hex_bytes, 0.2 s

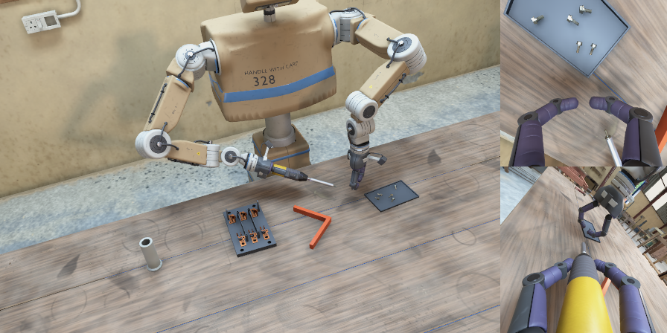R 50 944 1151, 93 35 -14, 8 -55 -83, 26, tips 0 -22 146, 0 21 146. L 248 992 1134, 0 100 1, -47 0 -88, 14, tips 0 16 130, 0 -15 130. Base. Camera 1025, -7 61 79, 99 12 0

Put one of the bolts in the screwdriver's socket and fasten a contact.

7D59616879FE77E644E8880080080080080080095274E7E77FA808B99E2F800800800800800800800800800
